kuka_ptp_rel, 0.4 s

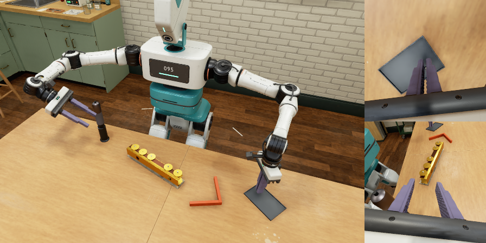R joints 85 64 -80 78 -38 90 -66, 459 -251 215, -15 81 -56, 97 0 -26, 50. L joints 62 81 -68 90 -94 82 -56, 418 520 31, 4 -1 -100, -90 -44 -3, 6. Torso joints 280. Base. Camera 1102 401 895, -73 -25 -64, -34 94 2

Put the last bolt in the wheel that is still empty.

R: PTP_REL {A1 -0.01, A2 -0.05, A3 -0.01, A4 -0.07, A5 0.00, A6 0.02, A7 -0.01}
L: PTP_REL {A1 0.46, A2 5.05, A3 3.20, A4 3.12, A5 10.93, A6 -5.80, A7 -9.35}
L: GRIP(0.0)
